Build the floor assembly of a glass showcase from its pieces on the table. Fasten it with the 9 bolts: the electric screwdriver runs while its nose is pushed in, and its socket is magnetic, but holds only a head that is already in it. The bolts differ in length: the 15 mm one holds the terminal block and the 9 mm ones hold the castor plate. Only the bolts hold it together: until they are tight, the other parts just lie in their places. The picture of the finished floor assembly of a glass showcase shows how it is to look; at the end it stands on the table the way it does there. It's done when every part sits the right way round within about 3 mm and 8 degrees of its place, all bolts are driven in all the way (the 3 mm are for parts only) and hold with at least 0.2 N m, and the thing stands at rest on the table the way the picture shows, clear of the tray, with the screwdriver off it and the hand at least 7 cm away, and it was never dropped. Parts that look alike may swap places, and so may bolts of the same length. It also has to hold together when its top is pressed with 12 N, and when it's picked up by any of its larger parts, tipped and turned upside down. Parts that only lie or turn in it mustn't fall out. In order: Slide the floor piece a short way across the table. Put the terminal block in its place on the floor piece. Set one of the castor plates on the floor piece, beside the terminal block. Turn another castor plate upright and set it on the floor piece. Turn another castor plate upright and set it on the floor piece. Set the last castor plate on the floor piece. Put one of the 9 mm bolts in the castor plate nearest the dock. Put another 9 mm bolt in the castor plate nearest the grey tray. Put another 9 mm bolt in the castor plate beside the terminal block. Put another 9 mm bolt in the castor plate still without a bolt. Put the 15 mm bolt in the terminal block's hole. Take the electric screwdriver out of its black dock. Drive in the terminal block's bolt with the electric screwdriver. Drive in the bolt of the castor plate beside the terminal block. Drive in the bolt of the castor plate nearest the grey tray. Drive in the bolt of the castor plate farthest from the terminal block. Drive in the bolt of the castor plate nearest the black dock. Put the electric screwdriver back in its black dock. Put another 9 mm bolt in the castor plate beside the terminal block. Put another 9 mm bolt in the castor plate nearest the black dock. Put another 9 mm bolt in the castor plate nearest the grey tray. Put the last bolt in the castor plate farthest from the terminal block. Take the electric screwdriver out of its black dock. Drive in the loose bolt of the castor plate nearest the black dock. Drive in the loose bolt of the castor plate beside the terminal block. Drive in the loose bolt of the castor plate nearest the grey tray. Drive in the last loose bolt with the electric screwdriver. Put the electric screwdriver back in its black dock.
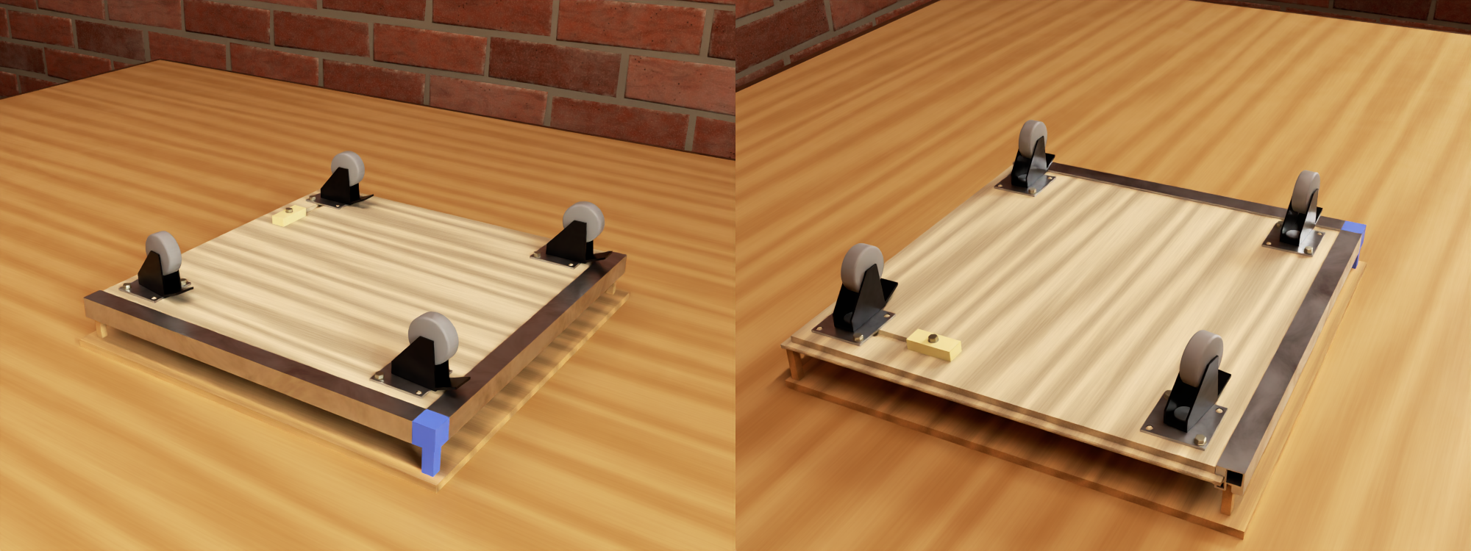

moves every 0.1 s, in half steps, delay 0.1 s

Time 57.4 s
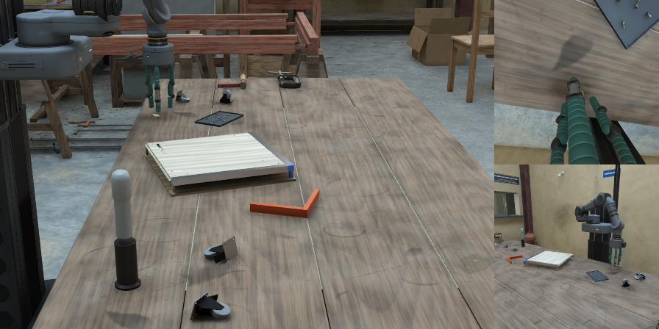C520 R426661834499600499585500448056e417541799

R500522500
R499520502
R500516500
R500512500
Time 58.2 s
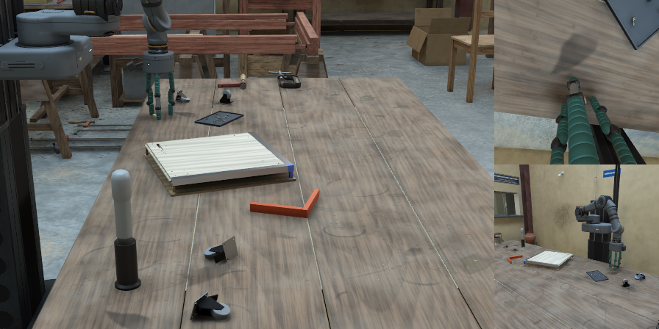C520 R426668834499600499585500448056e418546802

hold
hold
hold
hold
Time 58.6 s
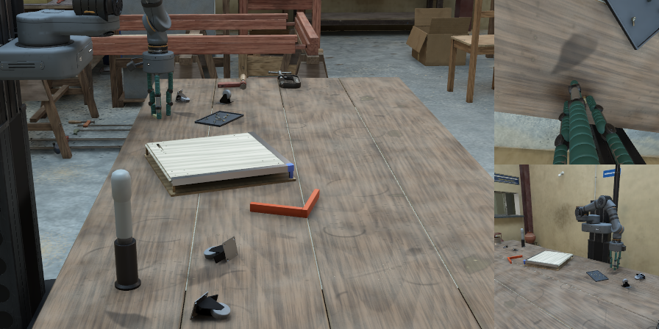C520 R426668834499600499585500448040e418546802

hold
hold
hold
hold
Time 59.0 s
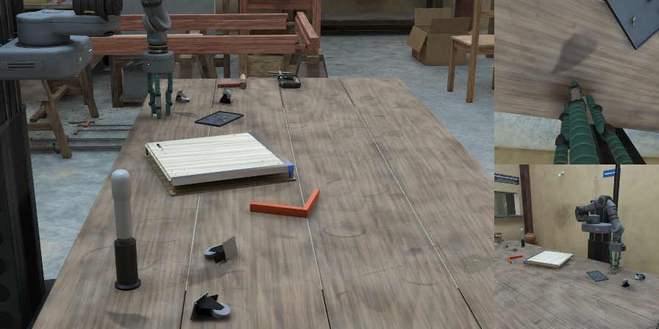C520 R426668834499600499585500448038e418546802

R498496499
R498492499
R500480497
R500466497
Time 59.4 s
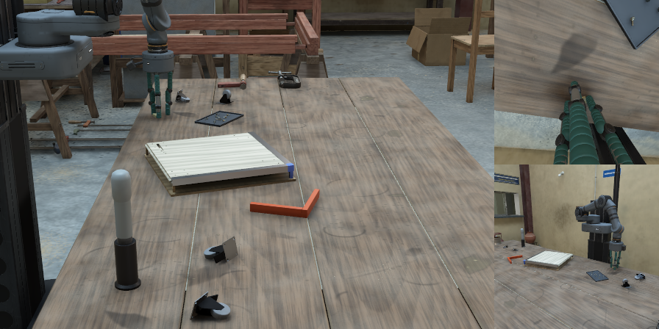C520 R426667834499600499585500448038e418545801

R498448499
R500432500
R500420500
R502416501
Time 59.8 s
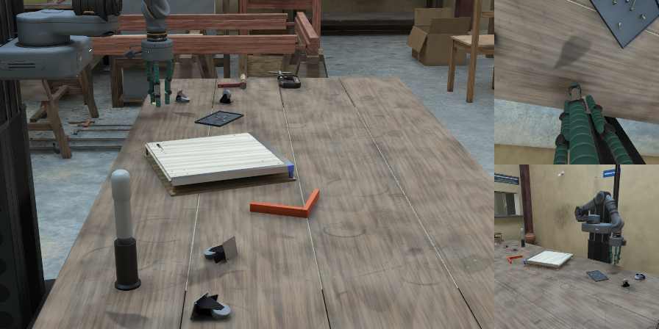C520 R426656834500600500586500448038e417536797

R500422503
R500432503
R500450500
R500470500
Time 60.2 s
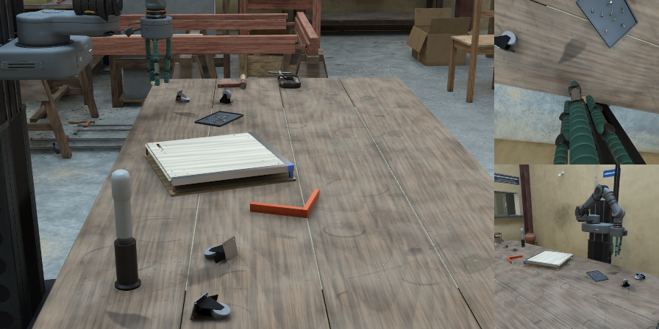C520 R426638834499600500586501448038e415525792

R500486500
hold
hold
hold
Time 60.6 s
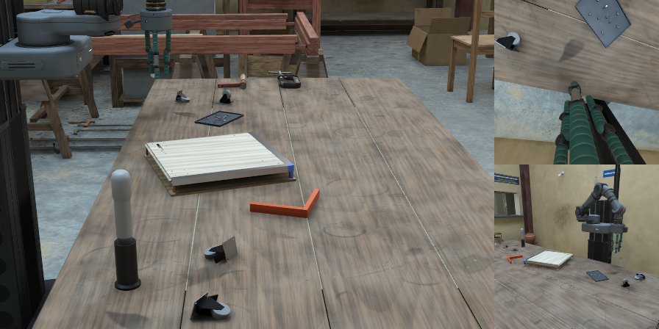C520 R426634834499600499586500448038e415522791

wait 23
R501500498
R504500493497504500500
R507500482494510501500
R512502466490516500500
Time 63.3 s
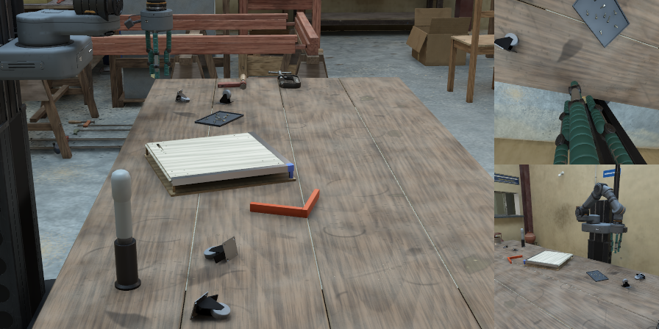C520 R426634833499600498584500446038e415523791

R519502448486522499500
R527500435481530498500
R532500423477538494500
R533500418474542491500
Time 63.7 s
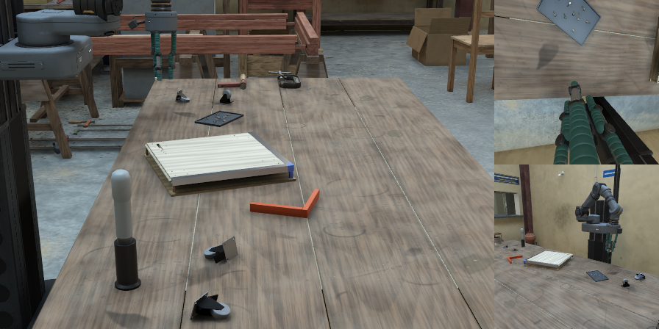C520 R431634821499599486572492431038e418522789

R534500417472542490500
R537500414472542487500e520512491
R538498412473540486500
R539500411474540484500
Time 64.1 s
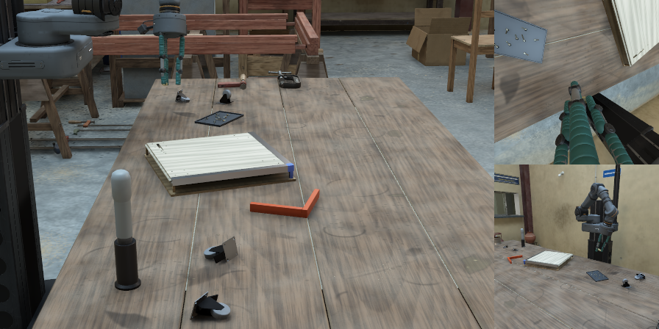C520 R439634802499594467545471416038e422523787

R539502411474540481500
R539504411472538477500
R538504412472536477500
R537502414473536476500
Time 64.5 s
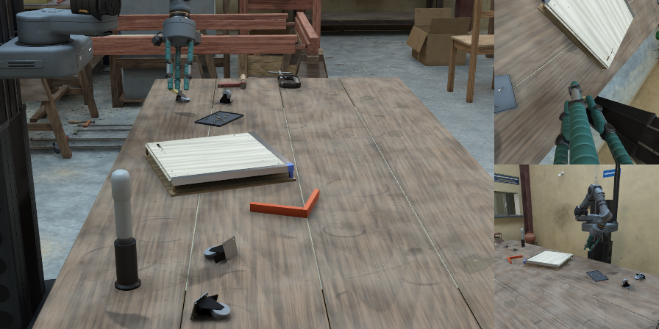C520 R448634782499586449513449415038e428526785

R535502415473534473500
R537502414473532473500
R537504414474532471500
R539504414474530469500
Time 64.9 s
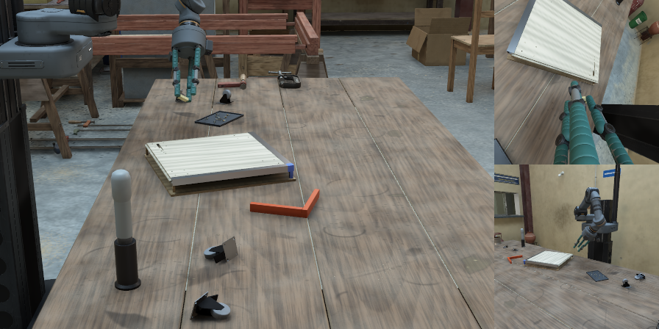C520 R456635763499574433480434427038e435532784

R541502412472528467500
R541500412474528466500
R538500412473524463500
R536500411473522463500
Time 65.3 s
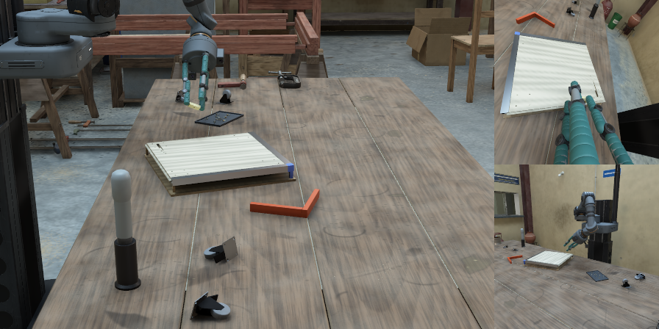C520 R463635746499561421452430447038e443540780

R536502411473520463500
R537506417476518463500
R535510425478516464500
R526516439480512471500
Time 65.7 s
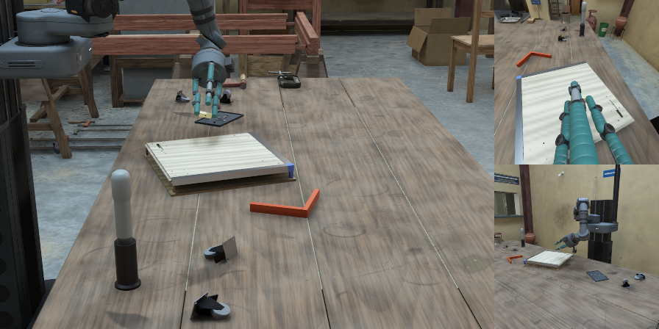C520 R472636724500543410424441473038e451551774

R519526451485506477500
R512536469490502484500
R507544482495502491500
R504548493
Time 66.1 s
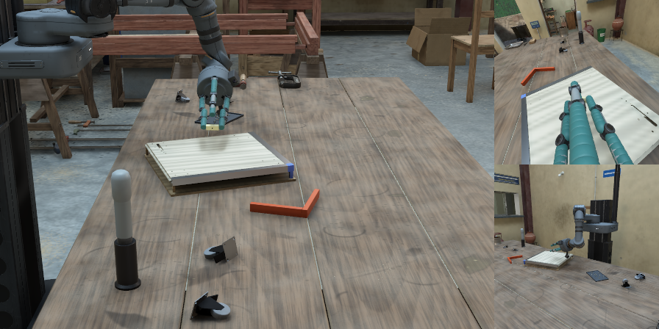C520 R476642715500532405414451483038e456563771

R501548498
R502542501
R502532501
R501522498
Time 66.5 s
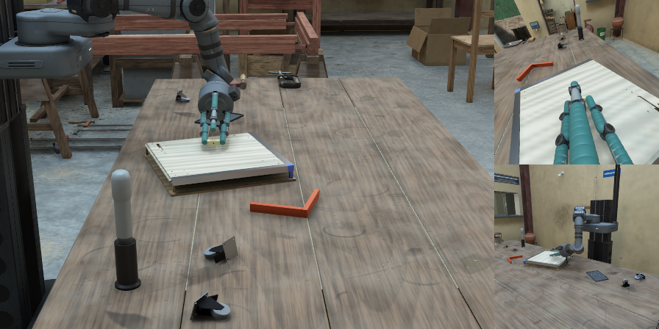C520 R476652714500532405414452484038e457573771

R501514498
R500506500
hold
hold
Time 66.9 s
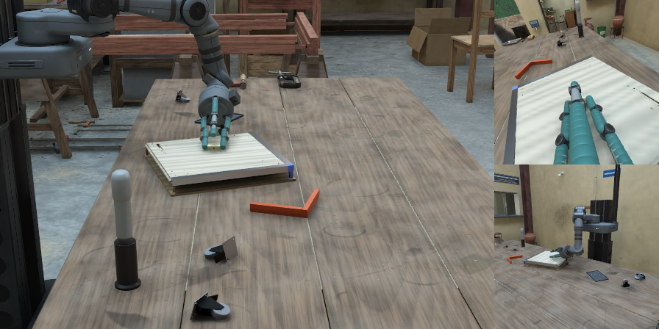C520 R477655714500533405414452483038e457576771

R500500500
hold
R500502500
R500504500
R500504500
R502504501
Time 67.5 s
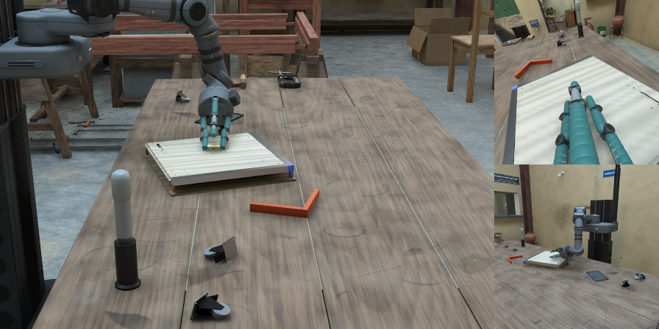C520 R476655714500533405414452483038e457577771

R502504501
R500500500
hold
hold
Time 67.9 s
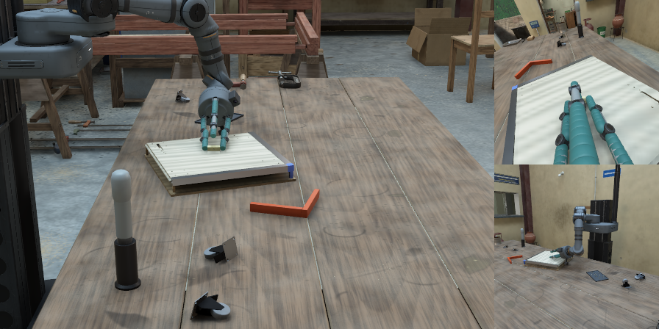C520 R476655714500532405414452483038e457577771

hold
hold
hold
R502500501500500500518
hold
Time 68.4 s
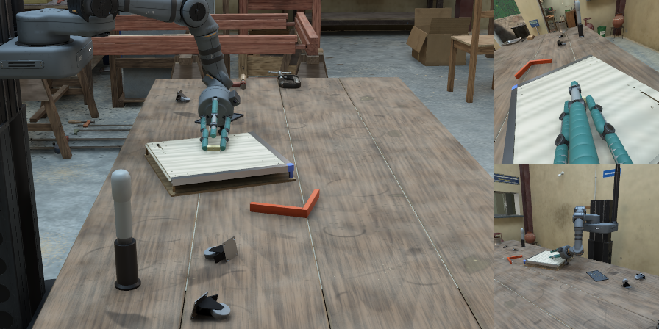C520 R476655714500533405414452483038e457577771

hold
hold
hold
R500500500
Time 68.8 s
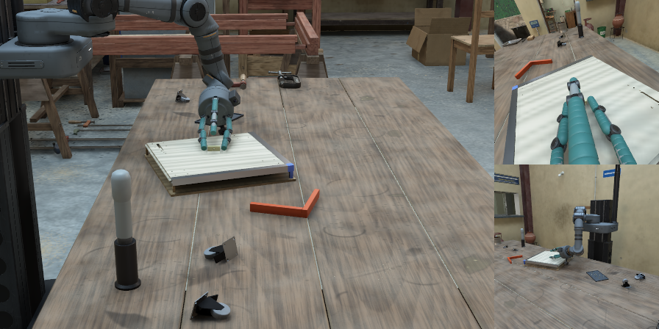C520 R477655714500532405414452483054e457577771

R500496500
R500490500504500501500
R498488499507500501500
R500488497513500500500
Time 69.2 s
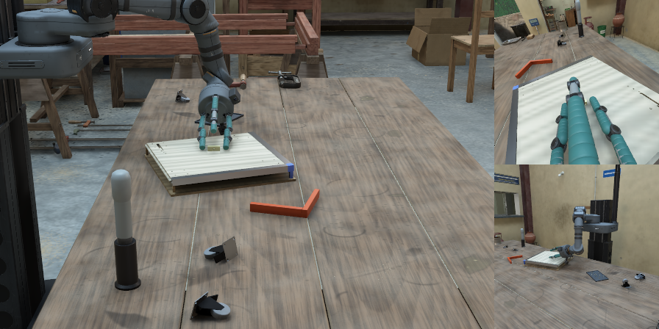C520 R477653714501534406414452482056e457575771

R501490498521500499500
R503492497528502500500
R499494494533502501500
R499496494536500501500
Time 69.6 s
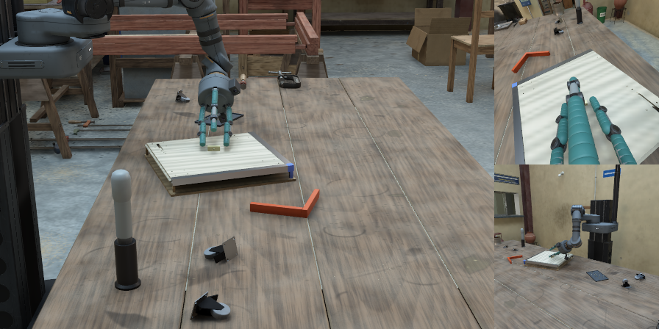C520 R477652714501550414414456474056e456563765

R500498497537500502500
R500498497537502502500
R501496496537502502500
R501496493537500502500
